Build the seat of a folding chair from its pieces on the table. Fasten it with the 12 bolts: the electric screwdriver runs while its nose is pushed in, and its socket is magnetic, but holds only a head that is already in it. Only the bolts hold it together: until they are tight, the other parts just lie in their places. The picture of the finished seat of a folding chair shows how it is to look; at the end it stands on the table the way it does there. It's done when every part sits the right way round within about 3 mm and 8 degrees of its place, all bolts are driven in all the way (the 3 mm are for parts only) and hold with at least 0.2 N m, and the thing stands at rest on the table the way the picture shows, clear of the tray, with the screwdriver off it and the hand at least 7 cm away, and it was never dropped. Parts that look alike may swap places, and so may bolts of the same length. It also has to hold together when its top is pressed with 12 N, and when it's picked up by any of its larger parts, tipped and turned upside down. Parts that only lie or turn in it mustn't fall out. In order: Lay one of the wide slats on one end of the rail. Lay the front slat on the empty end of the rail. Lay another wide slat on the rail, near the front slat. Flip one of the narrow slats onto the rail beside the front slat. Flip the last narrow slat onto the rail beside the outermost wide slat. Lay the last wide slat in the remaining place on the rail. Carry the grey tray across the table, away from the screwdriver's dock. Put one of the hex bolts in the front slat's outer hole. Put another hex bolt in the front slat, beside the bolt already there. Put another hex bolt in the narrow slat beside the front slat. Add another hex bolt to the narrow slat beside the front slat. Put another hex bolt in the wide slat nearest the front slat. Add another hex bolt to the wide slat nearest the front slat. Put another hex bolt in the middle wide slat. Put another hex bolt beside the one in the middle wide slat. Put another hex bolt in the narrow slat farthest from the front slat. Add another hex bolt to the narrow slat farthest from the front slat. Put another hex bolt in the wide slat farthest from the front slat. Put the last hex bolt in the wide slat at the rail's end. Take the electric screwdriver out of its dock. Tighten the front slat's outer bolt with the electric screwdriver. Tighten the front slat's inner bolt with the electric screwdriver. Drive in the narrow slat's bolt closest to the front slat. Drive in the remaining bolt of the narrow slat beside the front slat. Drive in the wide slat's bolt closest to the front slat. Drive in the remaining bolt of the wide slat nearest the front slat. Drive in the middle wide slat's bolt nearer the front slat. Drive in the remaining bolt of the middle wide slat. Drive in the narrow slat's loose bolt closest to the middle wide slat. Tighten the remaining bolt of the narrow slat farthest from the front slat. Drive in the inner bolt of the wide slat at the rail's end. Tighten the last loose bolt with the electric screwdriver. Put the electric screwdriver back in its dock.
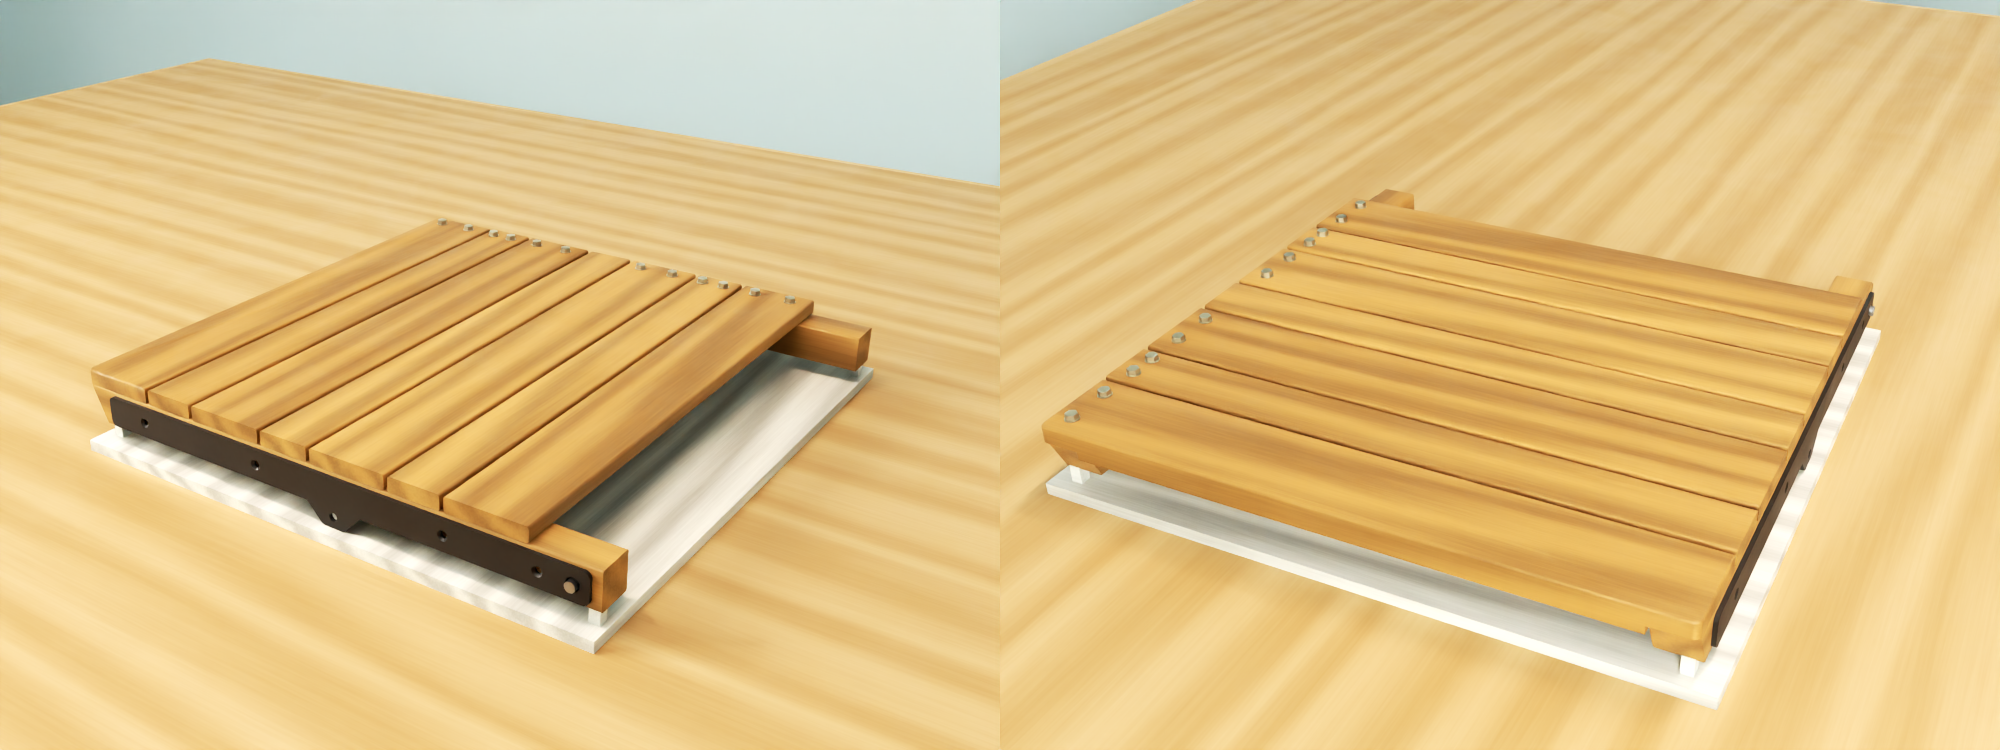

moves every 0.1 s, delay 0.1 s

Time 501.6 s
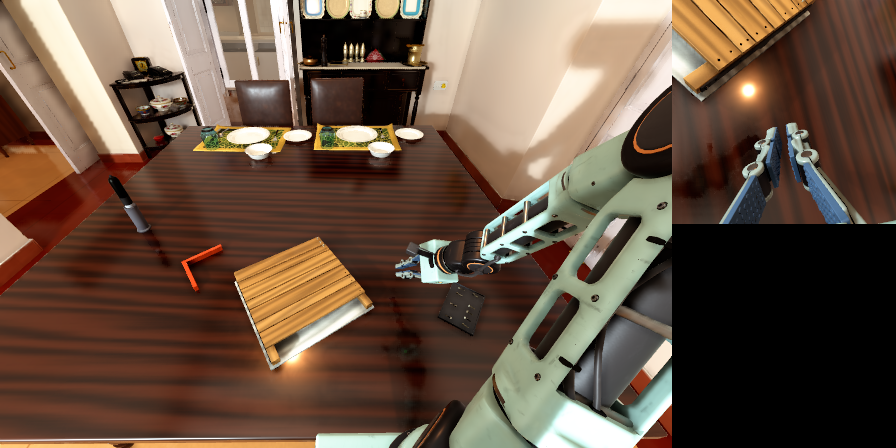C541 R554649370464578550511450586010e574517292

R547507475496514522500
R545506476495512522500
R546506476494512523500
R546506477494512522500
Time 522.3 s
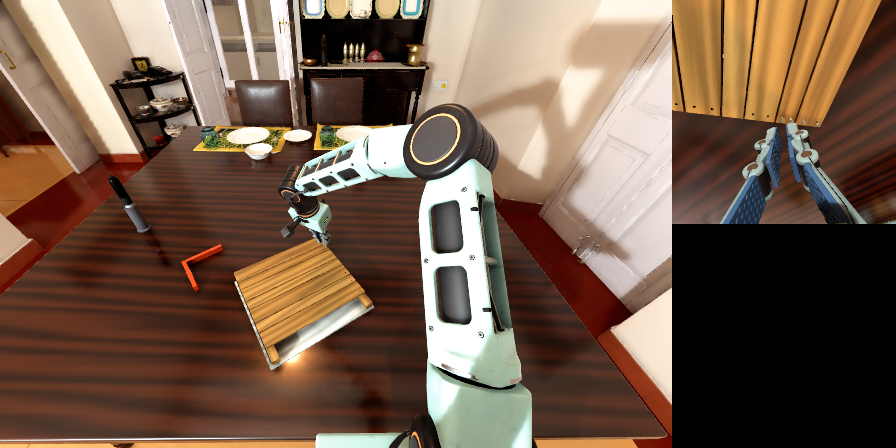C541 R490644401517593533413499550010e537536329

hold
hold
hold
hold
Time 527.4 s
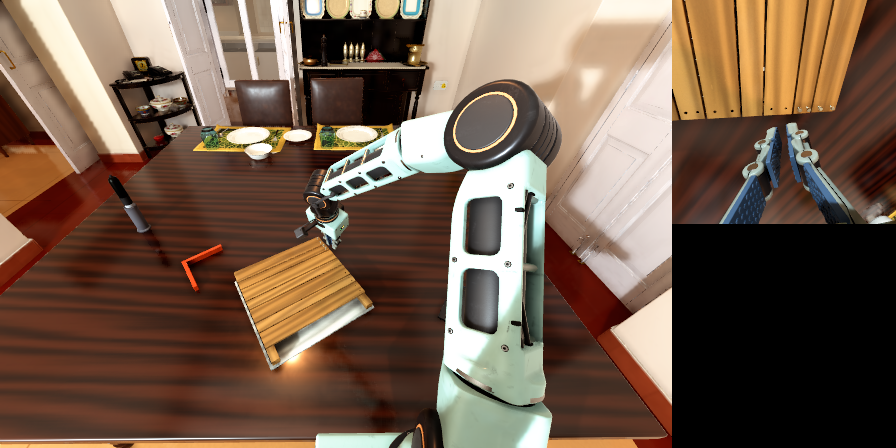C541 R503643393503592538427476564010e551524315

R544506473503520524500
R543506473501519524500
R543506473500519524500
R540506475499517523500
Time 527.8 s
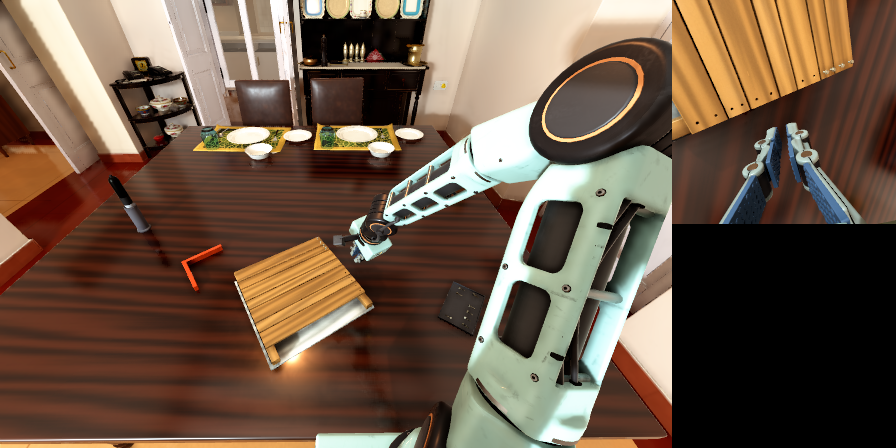C541 R522646381483588544462453580010e561516300

R537506476499516522500
R538506477498515521500e550513473
R536506476498513520500
R540507474496514520500
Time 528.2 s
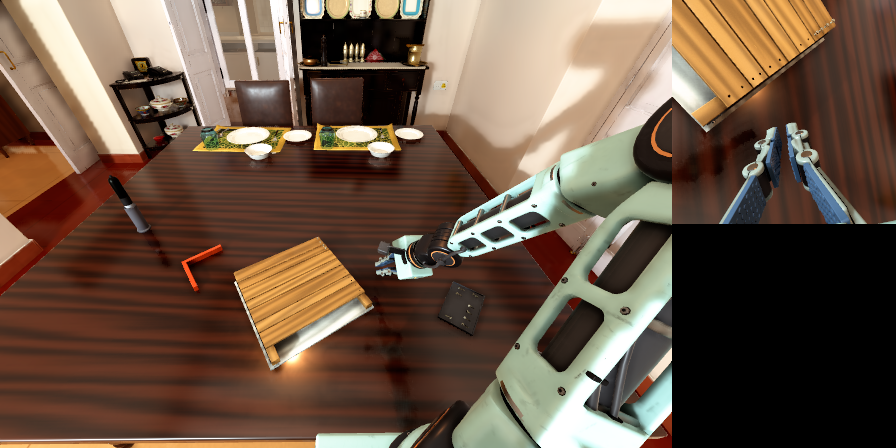C541 R538648371466581548498448586010e580520288

R541506474496513520500
R541506474495512520500
R544506473495511519500
R544505473495510518500
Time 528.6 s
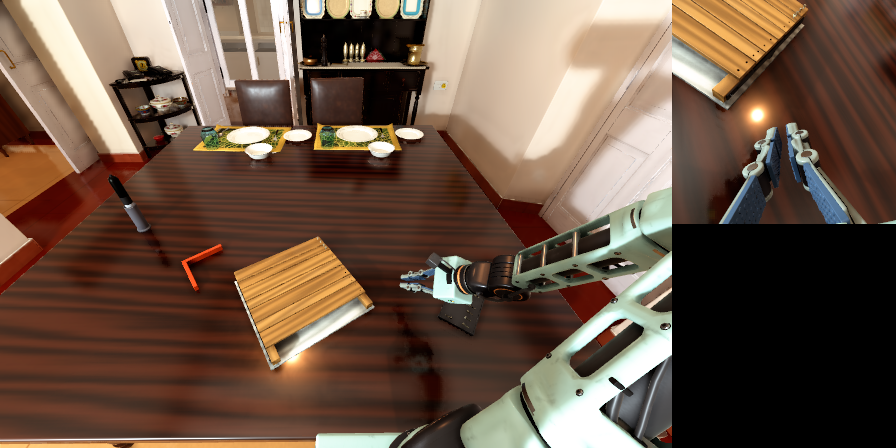C541 R556650359452571551529458586010e589523282

R543505474494510518500
R542506475494509518500
R542506475494509518500
R541505475493508517500
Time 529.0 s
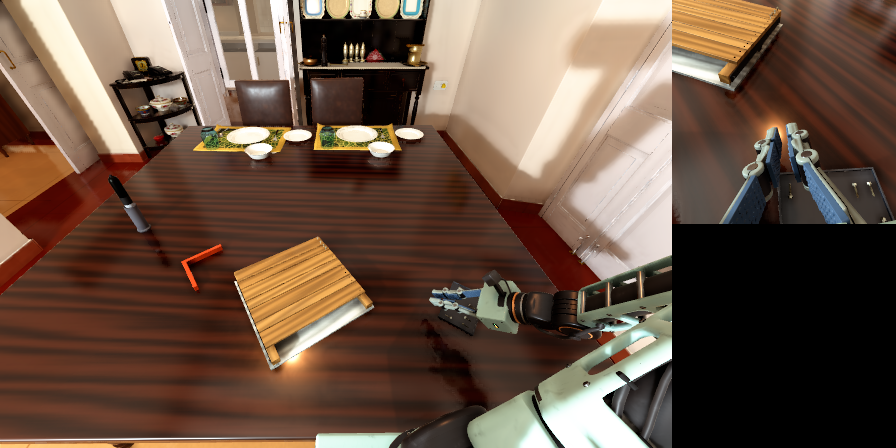C541 R573652349443562553549474583010e596528279

R540506475493507517500
R532510480494506514500
R524515486496504510500
R514517493498503506500
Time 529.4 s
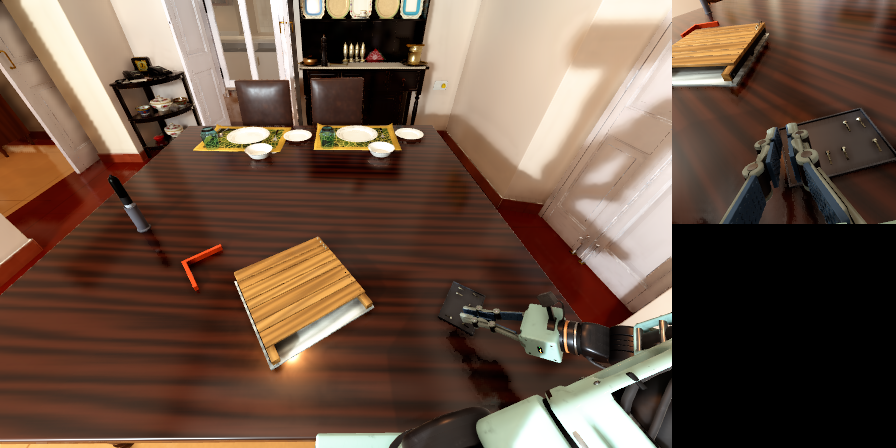C541 R590656338434552554562497578010e608542276

R505518498
R501513500
hold
R500501500
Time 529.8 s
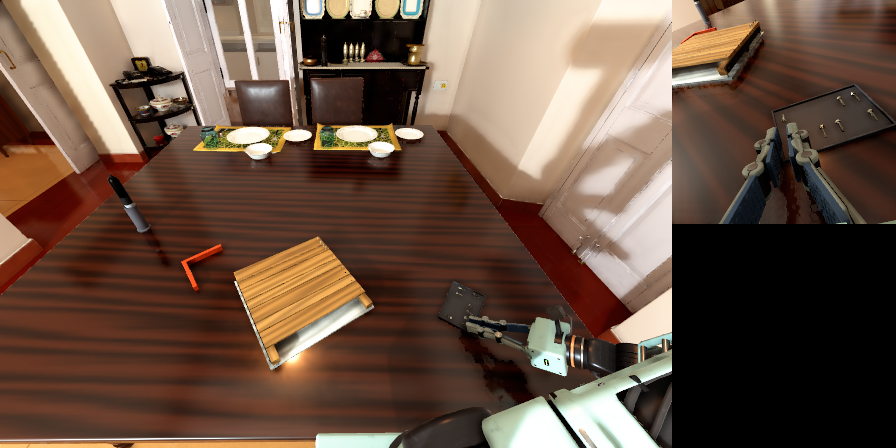C541 R593662336433550555564500577010e611547276

hold
hold
hold
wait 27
R498500501
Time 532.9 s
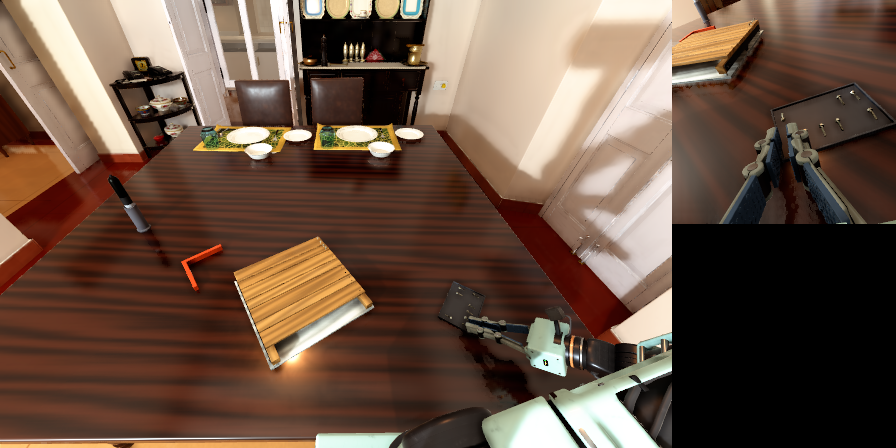C541 R593662336433550555564500577010e611547276

R492500506
R486500512
R482500516e498499505
R481501516
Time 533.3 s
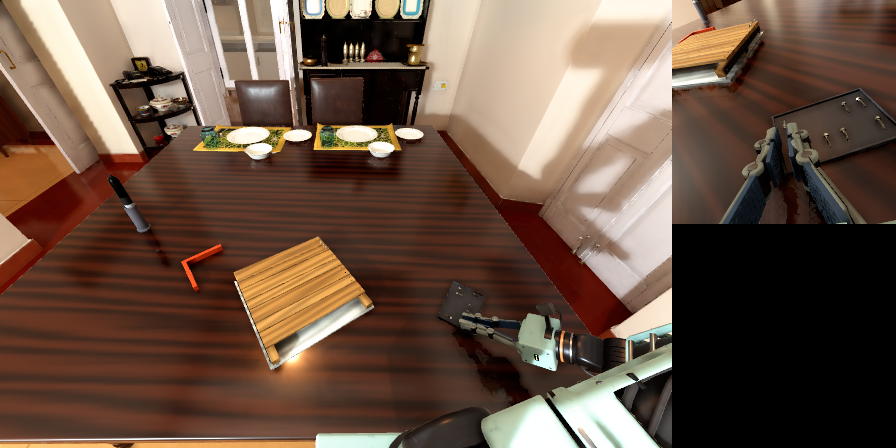C541 R589662340433550555564500577010e610546277

R486502511
R491503507
R496503503
R499502501
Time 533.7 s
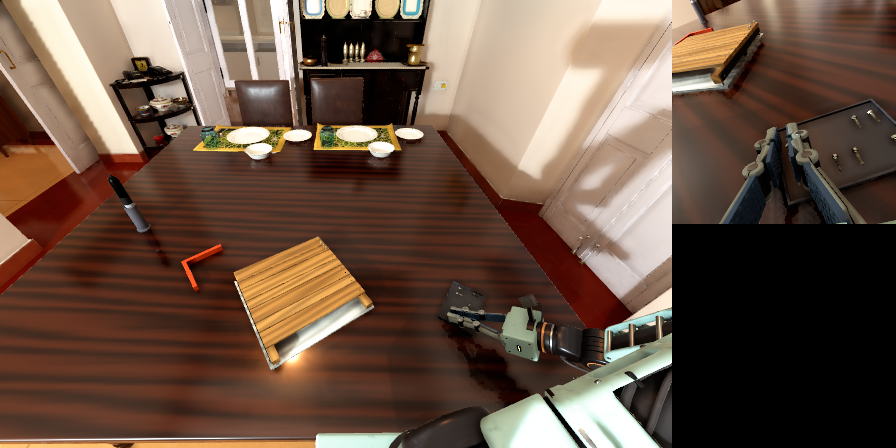C541 R583663344433550555564500577010e610546279

R500502500
hold
R500501500
hold
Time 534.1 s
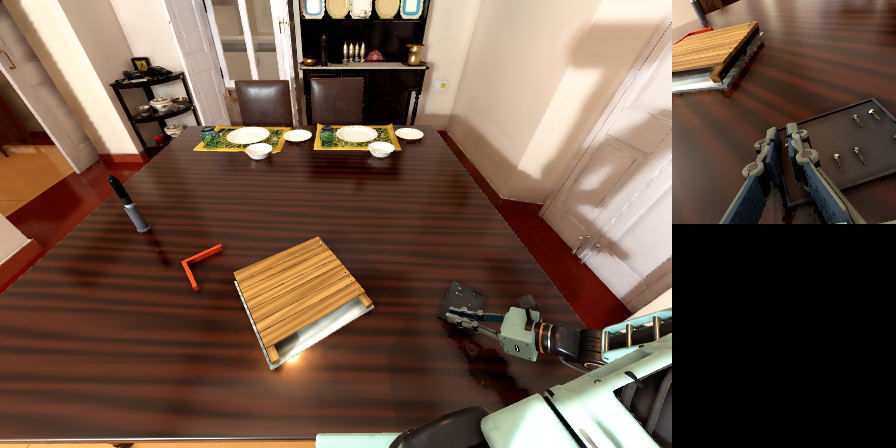C541 R583664344433550555564500577010e610547280

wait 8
R501499501500497500500
R502499502500493500500
R502500503499491500500
R502501503499491501500
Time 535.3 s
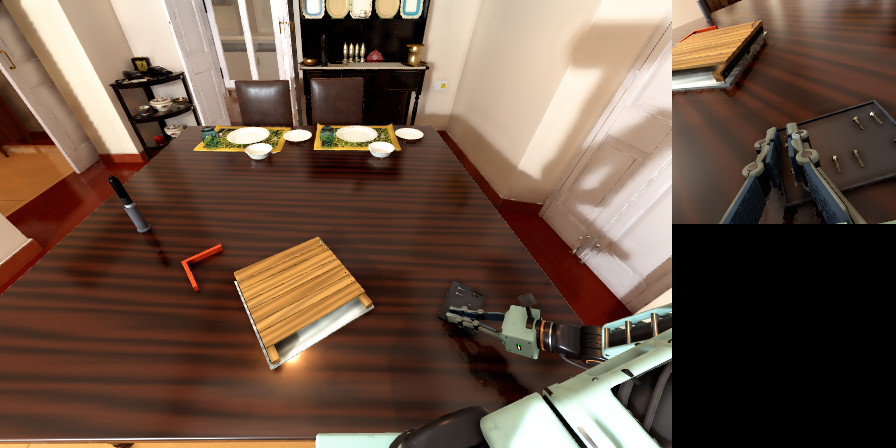C541 R584664345430550550558500581010e610548283

R501501503500491500500
R501501502500491500500
R501501502500493500500
hold
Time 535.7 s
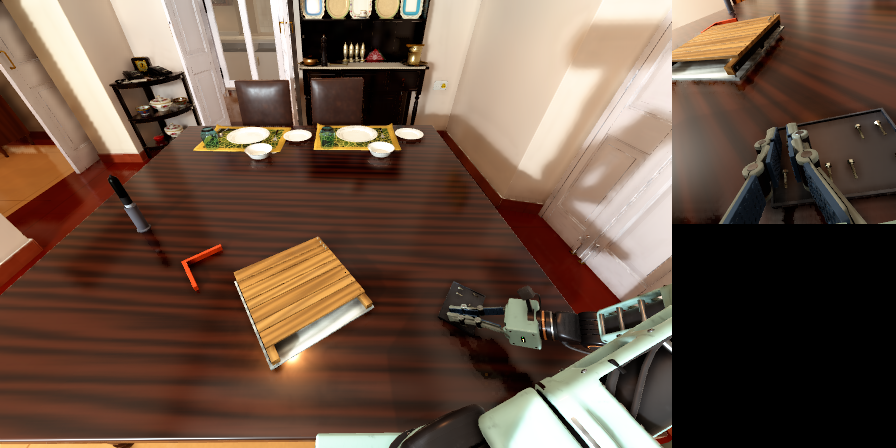C541 R584664346423550540547501588010e610551288

R500502500
R500503500
R500503500
hold
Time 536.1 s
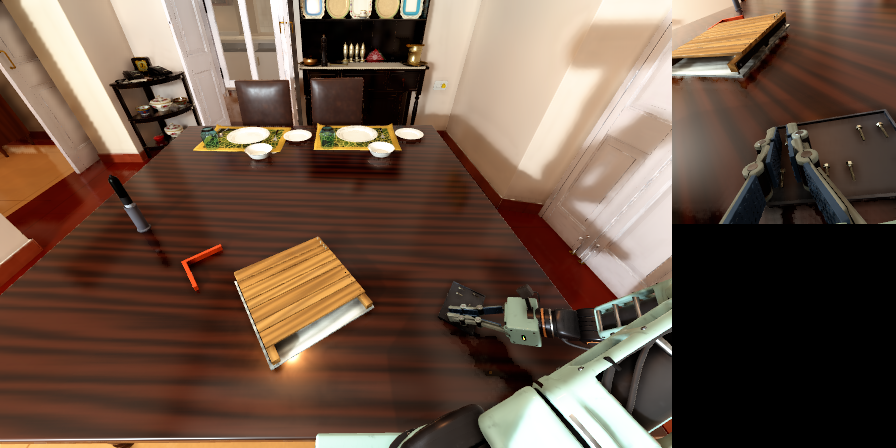C541 R584665346423550539546501589010e610552288

R500501500500500500495
R500501500500500500495
R500501500500500500490
hold
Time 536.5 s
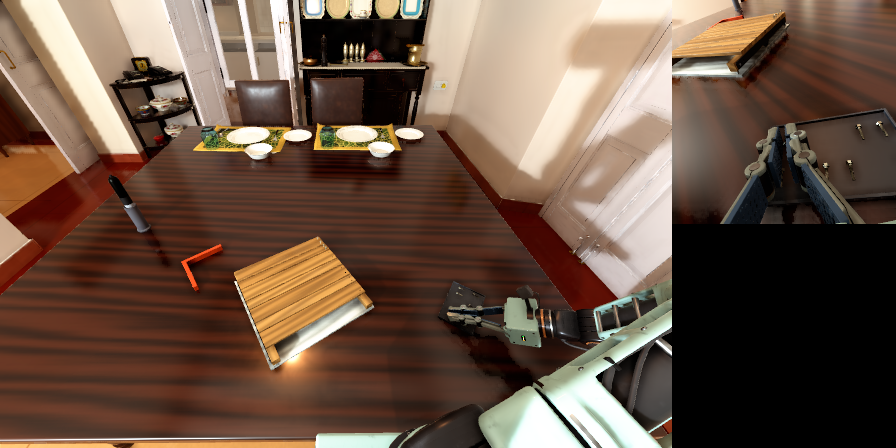C541 R584665346423550539546501589006e610553288

hold
hold
hold
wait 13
R500495500
